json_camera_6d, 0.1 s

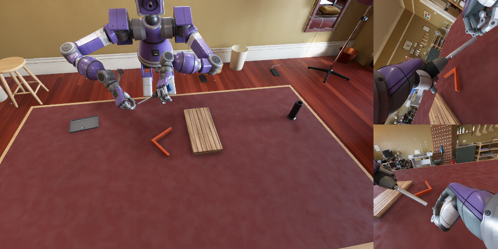R -284 -97 1053, 66 49 57, 8 71 -70, 0, tips 18 41 105, 19 53 107, 7 45 63, -10 43 56. L -101 -128 1001, 32 90 30, 40 -41 82, 0, tips 19 -68 115, 22 -74 125, 5 -43 121, -13 -61 121. Base. Camera 789, 2 -68 -73
{"right": {"position": [-0.284, -0.097, 1.053], "rotation": [0.744, -0.505, -0.437, 0.075, 0.713, -0.697], "gripper": 0.000, "thumb": [0.018, 0.041, 0.105], "index": [0.019, 0.053, 0.107], "middle": [0.007, 0.045, 0.063], "ring": [-0.010, 0.043, 0.056]}, "left": {"position": [-0.101, -0.128, 1.001], "rotation": [-0.859, 0.144, 0.492, 0.399, -0.413, 0.819], "gripper": 0.000, "thumb": [0.019, -0.068, 0.115], "index": [0.022, -0.074, 0.125], "middle": [0.005, -0.043, 0.121], "ring": [-0.013, -0.061, 0.121]}, "base": [0.000, 0.000, 0.000]}

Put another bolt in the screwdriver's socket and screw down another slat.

{"right": {"position": [-0.284, -0.097, 1.053], "rotation": [0.745, -0.506, -0.435, 0.076, 0.712, -0.698], "gripper": 0.001, "thumb": [0.019, 0.045, 0.103], "index": [0.019, 0.049, 0.105], "middle": [0.007, 0.045, 0.063], "ring": [-0.010, 0.043, 0.056]}, "left": {"position": [-0.105, -0.128, 1.002], "rotation": [-0.860, 0.140, 0.491, 0.400, -0.411, 0.819], "gripper": 0.000, "thumb": [0.023, -0.093, 0.095], "index": [0.021, -0.064, 0.123], "middle": [0.005, -0.036, 0.117], "ring": [-0.013, -0.061, 0.121]}, "base": [0.000, 0.000, 0.000]}
